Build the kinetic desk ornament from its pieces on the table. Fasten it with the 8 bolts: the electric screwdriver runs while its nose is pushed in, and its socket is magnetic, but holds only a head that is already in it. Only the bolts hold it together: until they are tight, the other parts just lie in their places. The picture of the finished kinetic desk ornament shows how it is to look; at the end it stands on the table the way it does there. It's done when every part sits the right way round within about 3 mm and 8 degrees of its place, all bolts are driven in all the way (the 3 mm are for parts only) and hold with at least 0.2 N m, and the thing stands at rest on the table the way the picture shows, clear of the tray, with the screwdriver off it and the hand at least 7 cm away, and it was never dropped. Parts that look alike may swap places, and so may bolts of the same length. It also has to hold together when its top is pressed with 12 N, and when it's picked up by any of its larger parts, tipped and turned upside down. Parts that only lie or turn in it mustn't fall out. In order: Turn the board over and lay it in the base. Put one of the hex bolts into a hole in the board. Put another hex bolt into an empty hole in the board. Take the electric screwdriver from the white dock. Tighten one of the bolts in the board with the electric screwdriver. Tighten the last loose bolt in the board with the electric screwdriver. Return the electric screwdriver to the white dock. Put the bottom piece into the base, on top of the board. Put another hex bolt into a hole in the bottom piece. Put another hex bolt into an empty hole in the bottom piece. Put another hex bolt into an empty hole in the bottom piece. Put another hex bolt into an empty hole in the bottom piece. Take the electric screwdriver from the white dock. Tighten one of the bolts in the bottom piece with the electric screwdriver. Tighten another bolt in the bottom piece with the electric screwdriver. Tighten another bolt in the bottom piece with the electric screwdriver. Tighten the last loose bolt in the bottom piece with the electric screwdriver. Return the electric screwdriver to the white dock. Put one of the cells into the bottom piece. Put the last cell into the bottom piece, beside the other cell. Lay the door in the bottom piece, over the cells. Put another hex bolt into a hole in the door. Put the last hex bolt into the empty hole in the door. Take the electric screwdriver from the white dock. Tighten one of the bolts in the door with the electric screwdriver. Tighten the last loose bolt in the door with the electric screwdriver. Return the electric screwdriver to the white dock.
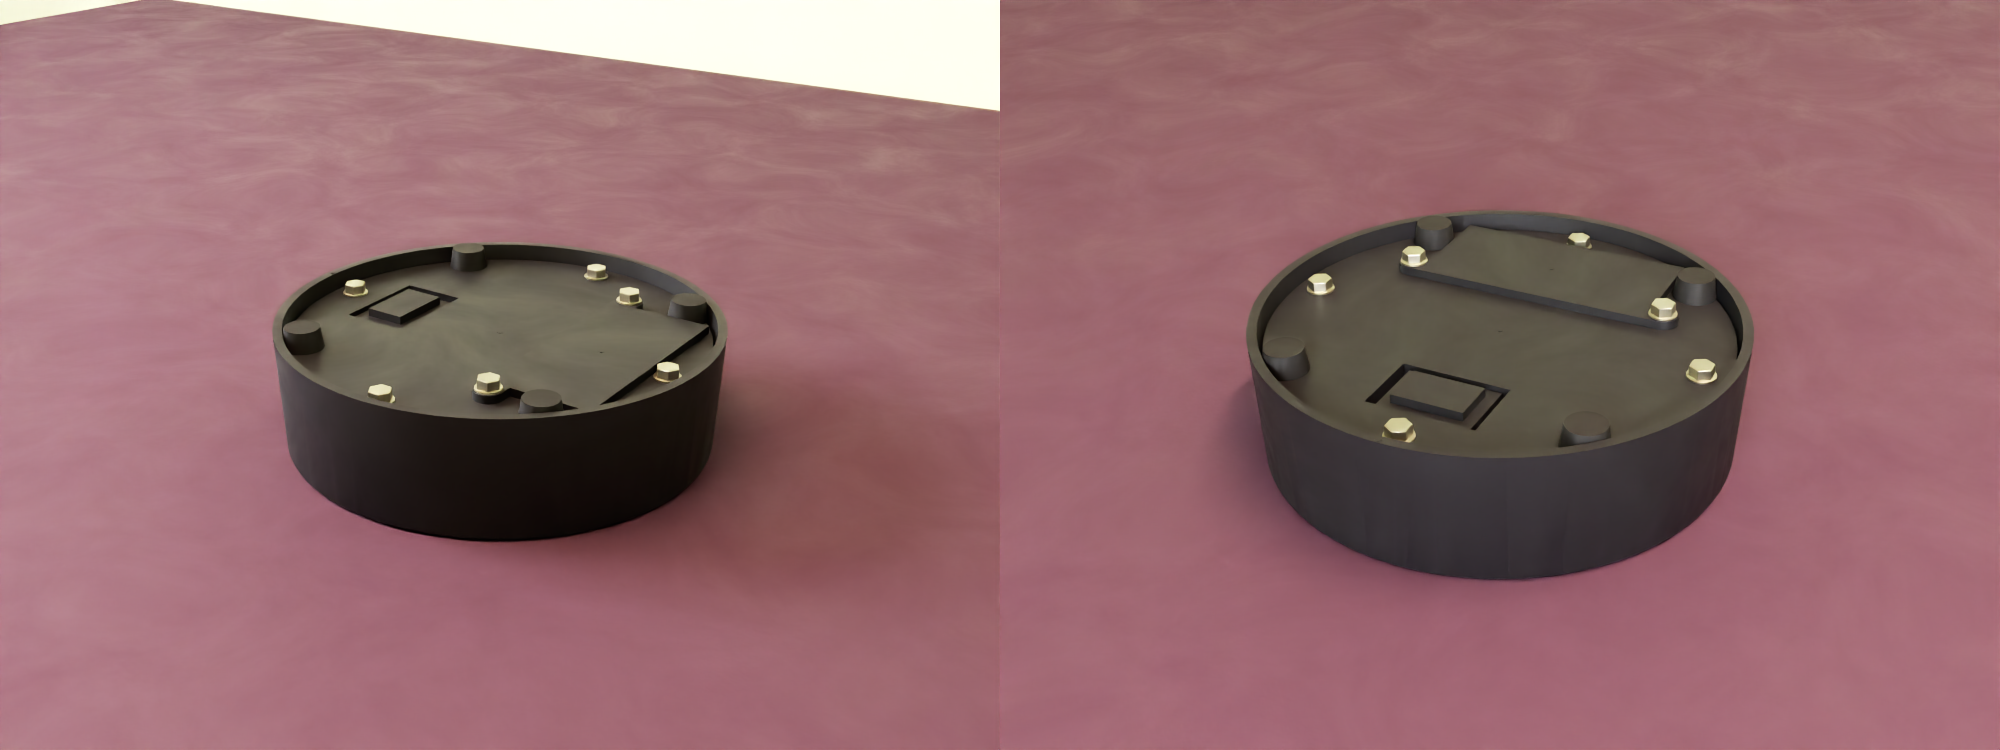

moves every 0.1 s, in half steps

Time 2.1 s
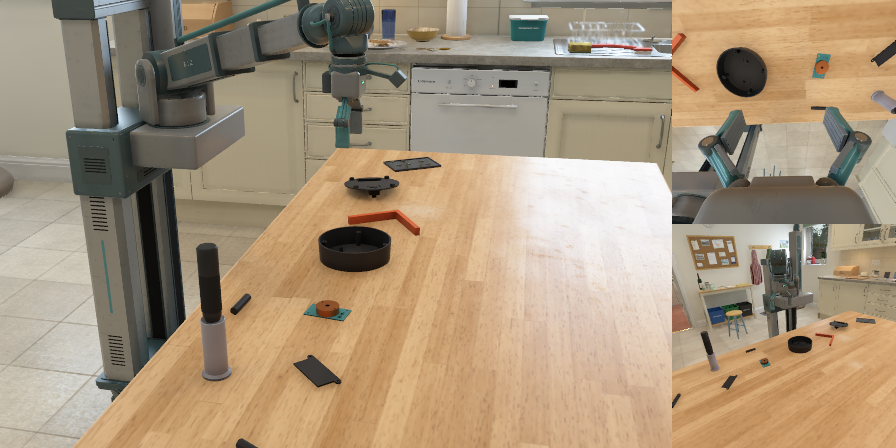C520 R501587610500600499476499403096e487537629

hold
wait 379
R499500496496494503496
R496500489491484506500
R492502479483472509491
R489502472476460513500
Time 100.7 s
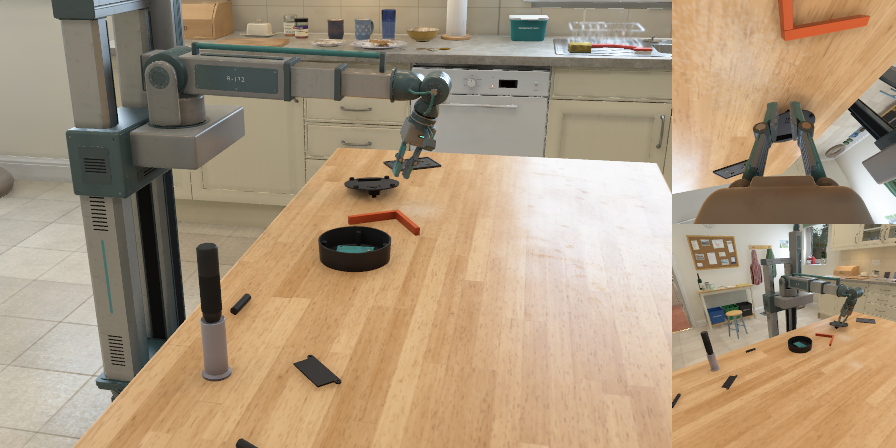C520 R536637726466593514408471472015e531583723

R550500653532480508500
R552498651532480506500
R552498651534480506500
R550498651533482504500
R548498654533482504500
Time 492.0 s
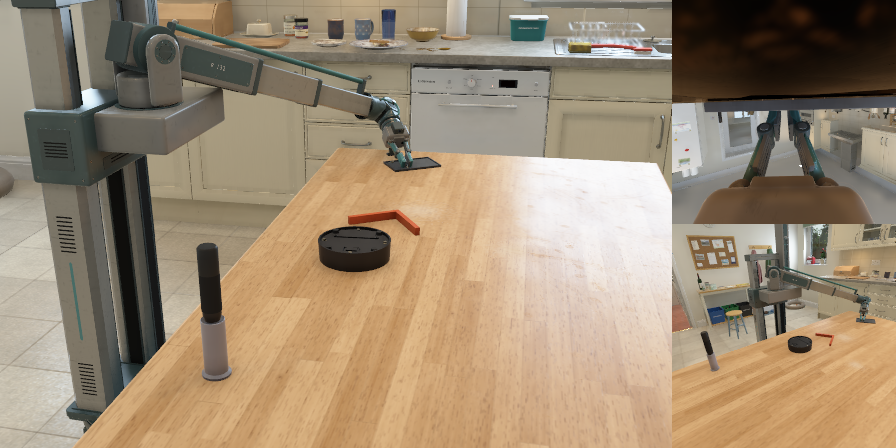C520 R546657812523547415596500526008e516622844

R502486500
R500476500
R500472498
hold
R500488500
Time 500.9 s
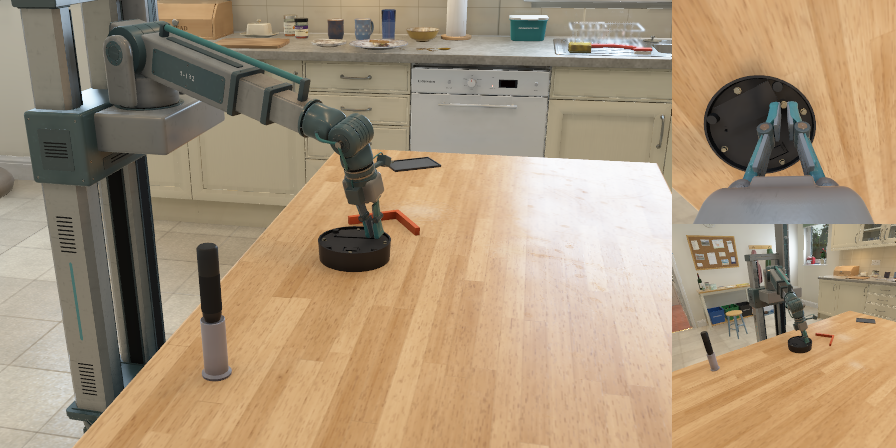C520 R515646646522596516584490446008e482586651

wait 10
R498502498
R498504498500500500515
R498504498500500500507
hold
hold
hold
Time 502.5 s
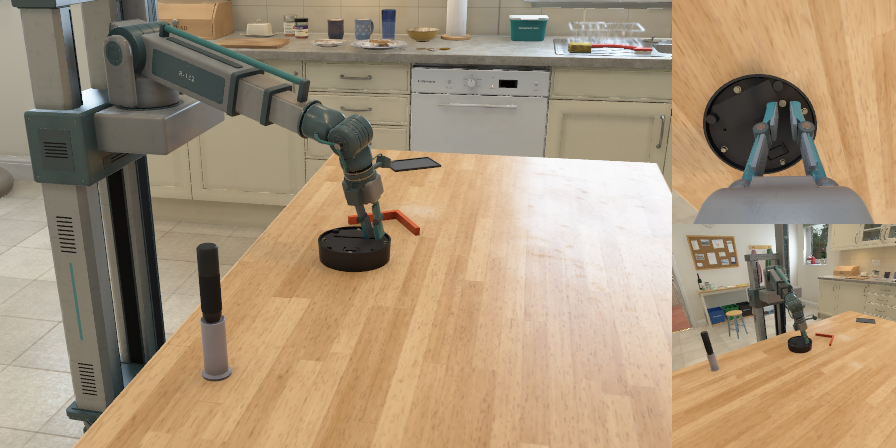C520 R514647646522596516584490446015e482587651

hold
hold
hold
hold
hold
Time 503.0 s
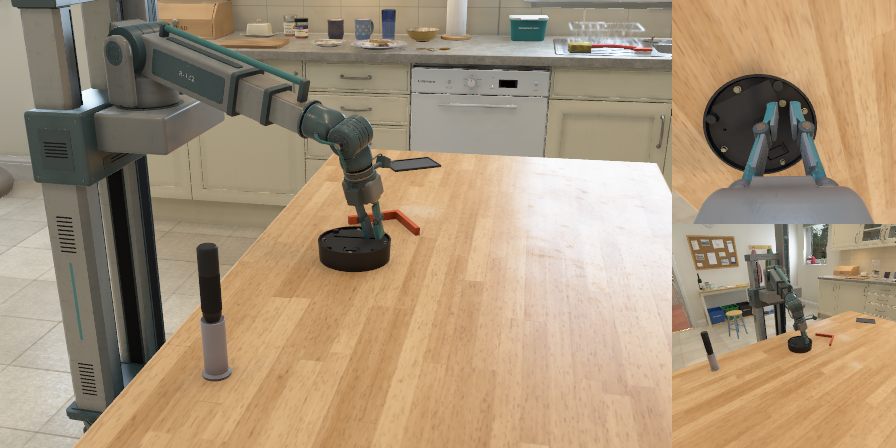C520 R514647646522596516584490446015e482587651

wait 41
R500498500
R500480502
R499458508502502502500
R503442538506508509500
R507440574511516516500
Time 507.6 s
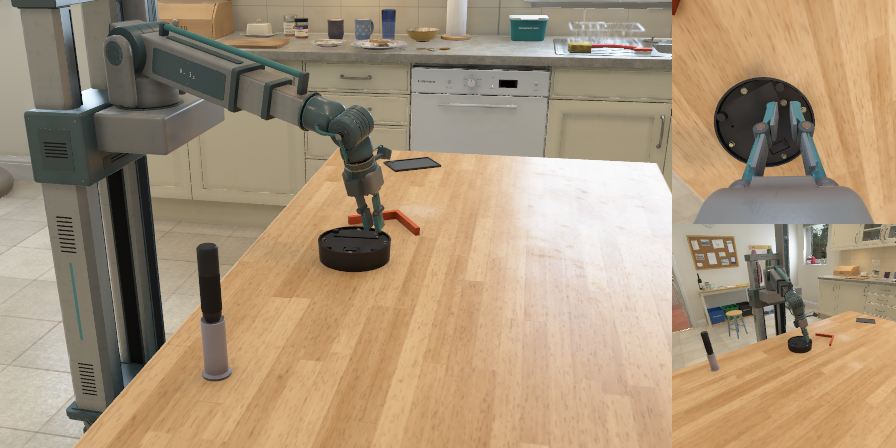C520 R514641648520596517583493445015e482583652

R516454609513524524500
R518472633516530530500
R520486643516534534500
R519494649517536536500
R519498651515536538500
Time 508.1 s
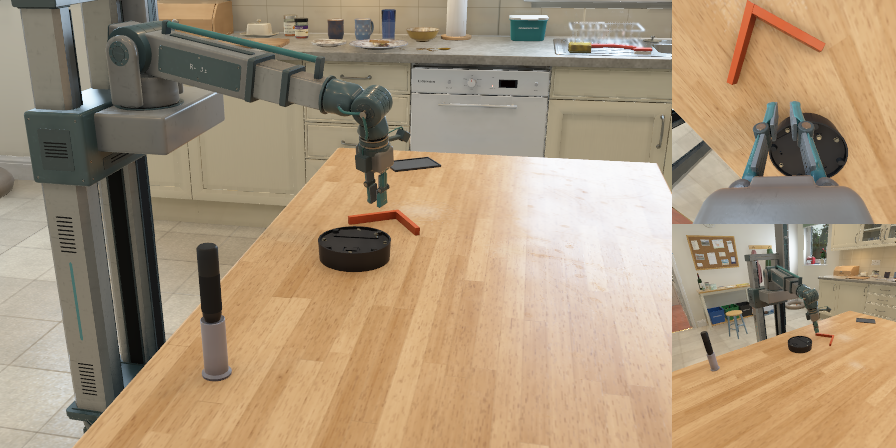C520 R518636673505597524570514430015e491578668

R518500653513534538500
R518500653511534539500
R519500651511534539503
R520500653510534541500
R520502653508534541500
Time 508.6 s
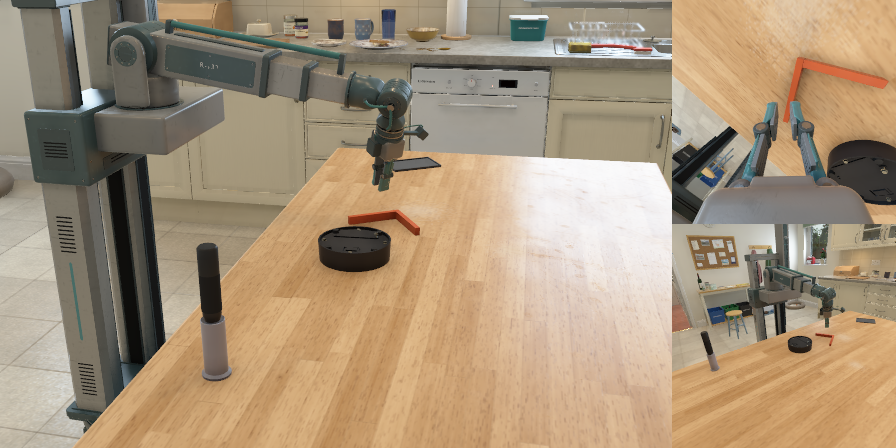C520 R521636702487594531546534418018e504579688

R520502655506534542500
R520502655506534542496
R520500655504534542500
R520498655502532542495
R523498656500532543500
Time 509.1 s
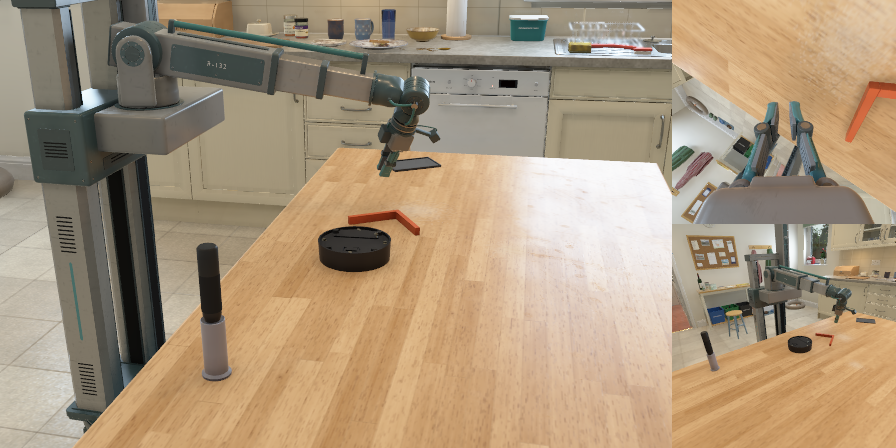C520 R525637731469588537517544412013e517582709

R523500656498530543500
R524500654498530543500
R524500652496528545500
R523500650494528546500
R523500650492528546500
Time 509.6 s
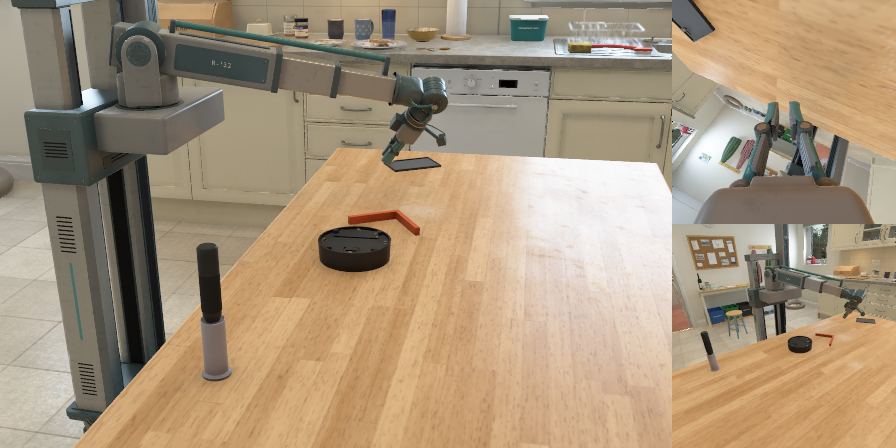C520 R530636760453578542487541410013e531587731

R523502650492526546500
R521502649490526547500
R519502649490524545500
R517500647488522545500
R516504645488520543500
